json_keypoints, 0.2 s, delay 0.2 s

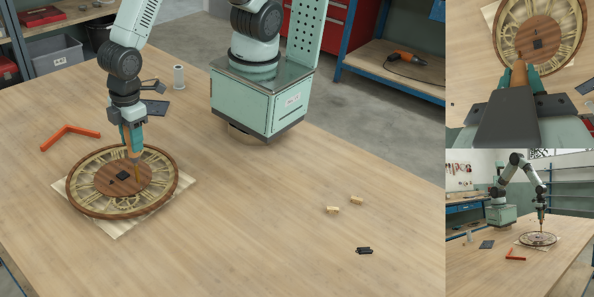R 470 -16 182, 0 0 -100, -4 -100 0, 34. Camera 889 697 791, -57 -54 -62, -70 71 2
{"arm": {"points": [470.1, -15.9, 302.2, 470.9, 11.5, 182.2, 468.9, -42.9, 182.1]}}

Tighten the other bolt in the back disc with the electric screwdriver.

{"arm": {"points": [470.1, -4.2, 294.3, 470.3, 6.0, 174.3, 469.6, -14.1, 174.3]}}
